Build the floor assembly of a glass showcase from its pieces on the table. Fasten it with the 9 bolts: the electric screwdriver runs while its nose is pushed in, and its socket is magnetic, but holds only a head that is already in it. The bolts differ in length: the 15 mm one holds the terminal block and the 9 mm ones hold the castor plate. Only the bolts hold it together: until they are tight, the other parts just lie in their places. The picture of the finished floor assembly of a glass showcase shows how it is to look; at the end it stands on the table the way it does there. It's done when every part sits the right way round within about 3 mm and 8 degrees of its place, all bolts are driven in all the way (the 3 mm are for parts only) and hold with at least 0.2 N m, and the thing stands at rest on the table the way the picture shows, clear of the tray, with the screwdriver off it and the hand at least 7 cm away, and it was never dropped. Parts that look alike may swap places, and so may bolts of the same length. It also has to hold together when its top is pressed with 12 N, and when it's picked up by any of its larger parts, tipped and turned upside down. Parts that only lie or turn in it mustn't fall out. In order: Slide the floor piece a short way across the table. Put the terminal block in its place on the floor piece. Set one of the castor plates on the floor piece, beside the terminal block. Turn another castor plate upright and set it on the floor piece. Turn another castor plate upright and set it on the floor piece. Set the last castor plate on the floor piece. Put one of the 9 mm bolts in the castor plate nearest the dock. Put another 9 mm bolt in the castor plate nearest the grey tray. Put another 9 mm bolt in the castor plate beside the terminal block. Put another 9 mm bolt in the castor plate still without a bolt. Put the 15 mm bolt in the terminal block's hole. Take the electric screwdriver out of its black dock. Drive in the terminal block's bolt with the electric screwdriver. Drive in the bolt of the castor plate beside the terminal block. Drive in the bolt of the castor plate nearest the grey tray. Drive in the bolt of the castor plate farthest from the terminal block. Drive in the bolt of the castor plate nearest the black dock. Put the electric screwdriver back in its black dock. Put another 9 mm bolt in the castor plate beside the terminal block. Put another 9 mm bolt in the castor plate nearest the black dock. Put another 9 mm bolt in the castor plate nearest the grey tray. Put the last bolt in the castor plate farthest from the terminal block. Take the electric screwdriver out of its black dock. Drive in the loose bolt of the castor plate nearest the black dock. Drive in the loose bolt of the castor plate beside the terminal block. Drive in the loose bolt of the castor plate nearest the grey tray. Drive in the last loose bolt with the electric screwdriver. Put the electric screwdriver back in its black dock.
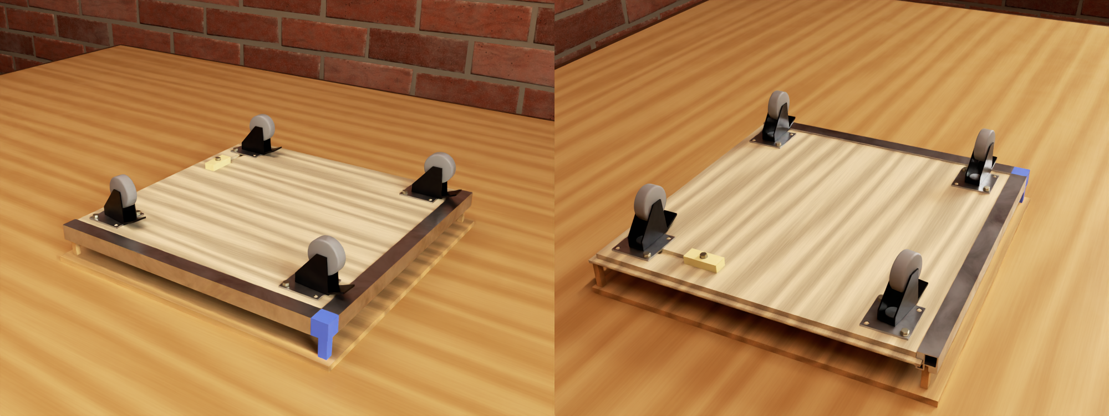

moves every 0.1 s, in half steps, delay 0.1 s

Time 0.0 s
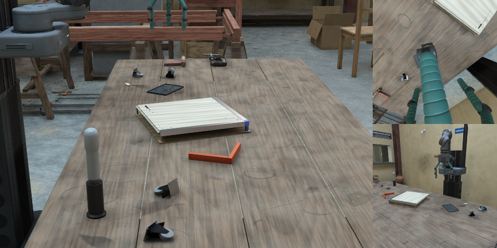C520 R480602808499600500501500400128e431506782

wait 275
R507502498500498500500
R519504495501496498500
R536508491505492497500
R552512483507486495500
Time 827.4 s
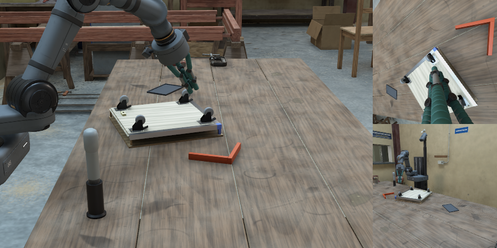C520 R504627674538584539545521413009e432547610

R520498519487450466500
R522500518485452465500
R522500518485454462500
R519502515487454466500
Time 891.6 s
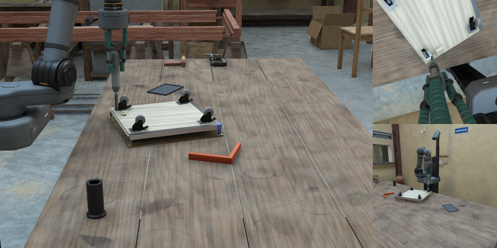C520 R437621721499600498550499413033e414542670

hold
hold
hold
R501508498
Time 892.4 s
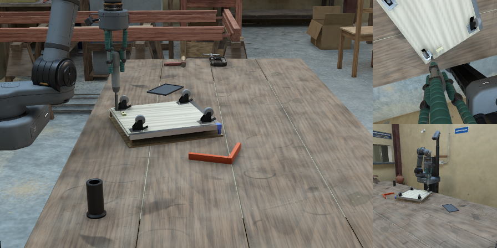C520 R437622721499600498550499413033e414542670

hold
R500508500
hold
hold
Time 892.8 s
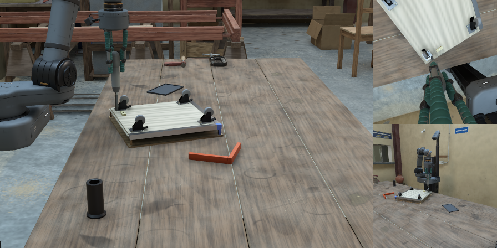C520 R437622721499600498550499413033e414542670

hold
hold
R500508500
hold
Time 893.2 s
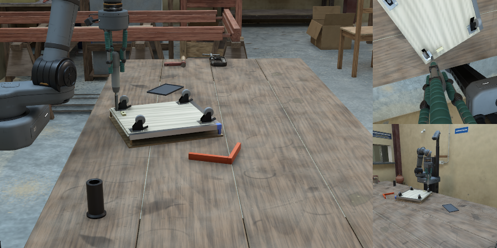C520 R437622721499600498551498414033e413542670

hold
hold
hold
hold
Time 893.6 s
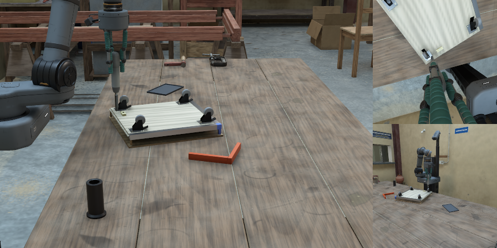C520 R437622721499600498550498413033e414542670

hold
hold
hold
hold
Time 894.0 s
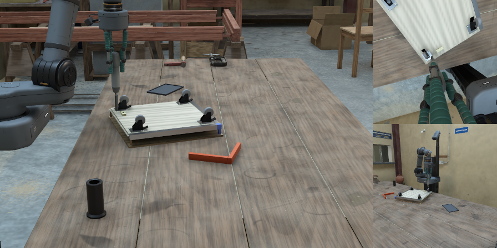C520 R437622721499600498550498413033e414542670

hold
hold
hold
hold
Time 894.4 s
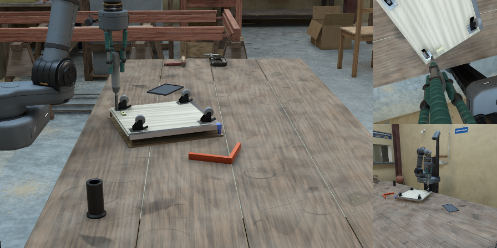C520 R437622721499600498550498413033e414542670

hold
hold
hold
hold
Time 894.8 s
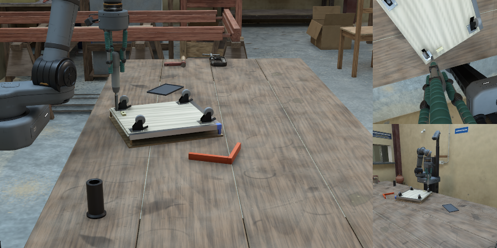C520 R437622721499600498550498413033e414542670

hold
hold
hold
hold
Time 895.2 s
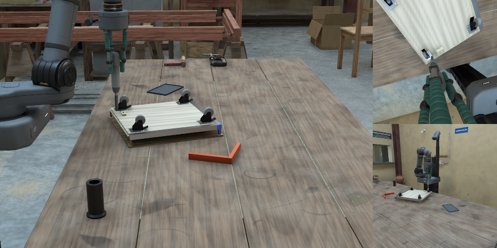C520 R437622721499600498550498413033e414542670

hold
hold
hold
hold
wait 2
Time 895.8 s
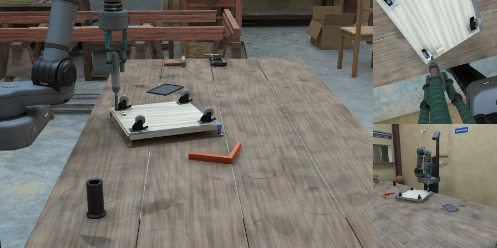C520 R437622721499600498550498413033e414542670

hold
hold
hold
hold
hold
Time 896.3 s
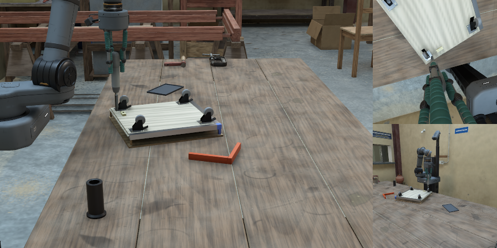C520 R437622721499600498550498413033e414542670

hold
hold
hold
hold
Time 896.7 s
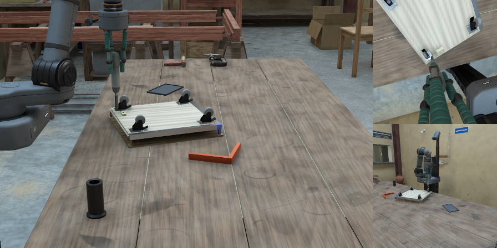C520 R437622721499600498550498413033e414542670

hold
hold
hold
hold
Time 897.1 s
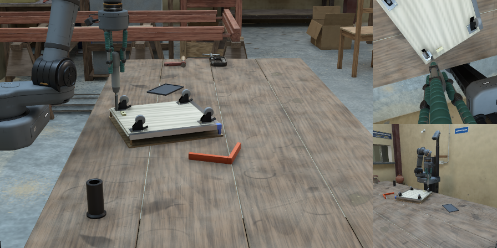C520 R437622721499600498550498413033e414542670

hold
hold
hold
R500504500
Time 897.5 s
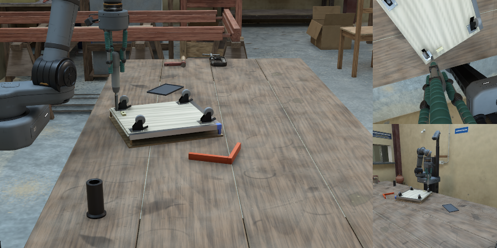C520 R437622721499600498550498413033e414542670

R500500500
R500490500
R500476500
R500458500
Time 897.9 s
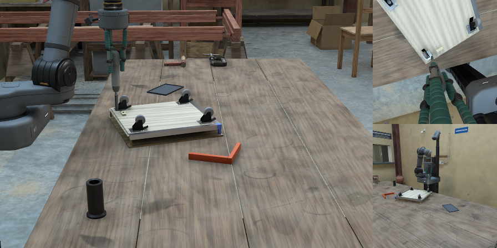C520 R437621721499600497550498413033e413542670

R500448500
R500448503
R500456503
R500470500
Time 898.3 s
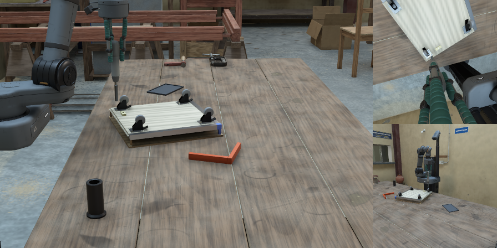C520 R437611722499600497550498413033e413541670

R498482499
R498490499
hold
hold
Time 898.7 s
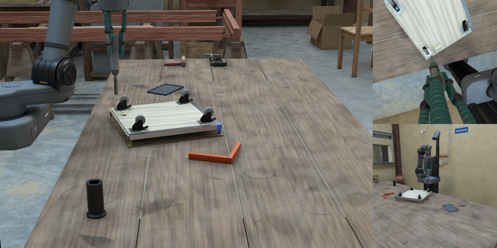C520 R437606722499600497550498413033e412541671

hold
hold
B500506500
B500516500
B499527500
